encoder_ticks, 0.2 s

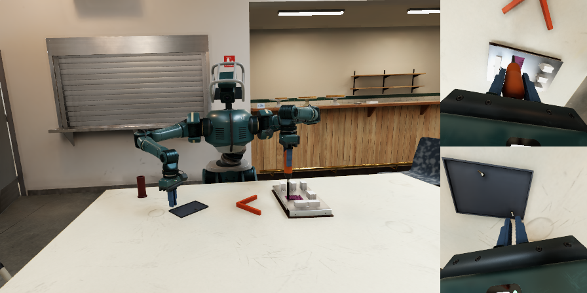R joints 82 53 -92 90 -95 82 -23, 499 -303 32, 0 0 -100, 86 -51 0, 9. L joints 104 34 -95 77 -80 95 -49, 542 192 201, 1 0 -100, -100 5 -1, 34. Torso joints 299. Base. Camera 1564 -148 467, -98 6 -18, 6 100 -4
2979,2654,1005,3067,969,2976,1789,9,3228,2431,972,2929,1138,3131,1487,34,299,0,0,2048

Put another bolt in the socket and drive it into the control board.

2979,2653,1005,3066,969,2977,1789,10,3224,2424,972,2914,1139,3131,1479,0,299,0,0,2048
